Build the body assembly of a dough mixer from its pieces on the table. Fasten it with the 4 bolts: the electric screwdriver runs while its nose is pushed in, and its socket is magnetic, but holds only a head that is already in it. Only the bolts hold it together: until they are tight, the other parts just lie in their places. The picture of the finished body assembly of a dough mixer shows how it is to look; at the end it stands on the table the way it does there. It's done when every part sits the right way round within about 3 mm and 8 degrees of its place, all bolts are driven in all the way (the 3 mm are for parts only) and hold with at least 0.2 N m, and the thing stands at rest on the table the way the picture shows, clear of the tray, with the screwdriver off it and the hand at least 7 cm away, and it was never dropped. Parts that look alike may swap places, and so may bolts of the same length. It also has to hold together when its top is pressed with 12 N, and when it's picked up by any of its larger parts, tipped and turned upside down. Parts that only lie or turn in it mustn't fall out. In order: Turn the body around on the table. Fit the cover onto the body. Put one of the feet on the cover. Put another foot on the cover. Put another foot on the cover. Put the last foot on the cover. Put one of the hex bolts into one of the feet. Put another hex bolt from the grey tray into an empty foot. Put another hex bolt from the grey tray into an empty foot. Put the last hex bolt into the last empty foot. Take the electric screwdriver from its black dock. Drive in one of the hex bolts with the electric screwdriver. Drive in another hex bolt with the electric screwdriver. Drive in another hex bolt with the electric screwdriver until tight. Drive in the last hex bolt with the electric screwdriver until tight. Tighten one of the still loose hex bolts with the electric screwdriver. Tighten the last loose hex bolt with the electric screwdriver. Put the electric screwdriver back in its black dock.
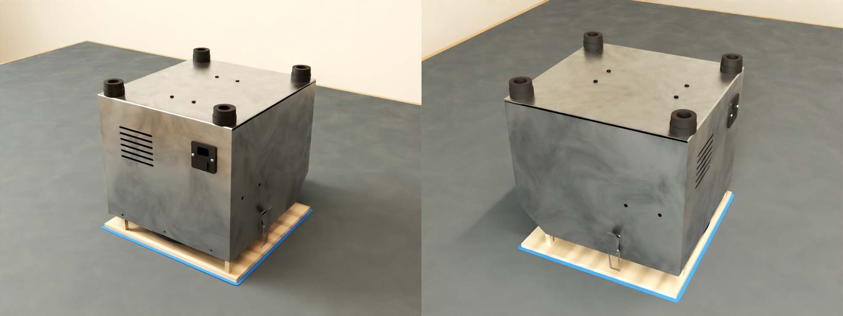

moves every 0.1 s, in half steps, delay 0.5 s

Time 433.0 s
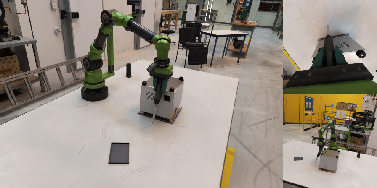C527 R523596454503600508409500543033e459519493

hold
hold
hold
hold
hold
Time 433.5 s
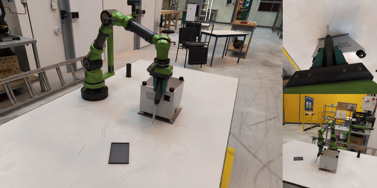C527 R523596454503600508410500543033e459519493

hold
hold
hold
hold
hold
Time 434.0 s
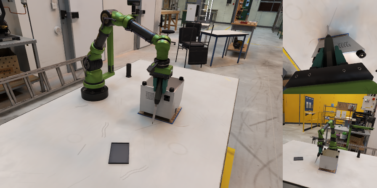C527 R523596454503600508410500543033e459519493

hold
hold
hold
hold
hold
hold
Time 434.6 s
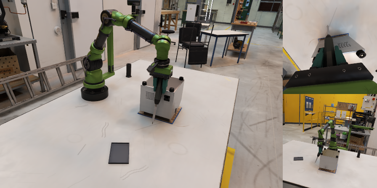C527 R523596454503600508410500543033e459519493

hold
hold
hold
hold
hold
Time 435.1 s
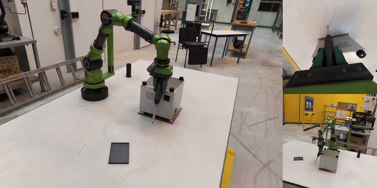C527 R523595454503600508410500543033e459519493

hold
hold
hold
hold
hold
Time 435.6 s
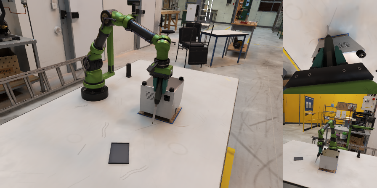C527 R523595454503600508410500543033e459519493

hold
hold
hold
hold
hold
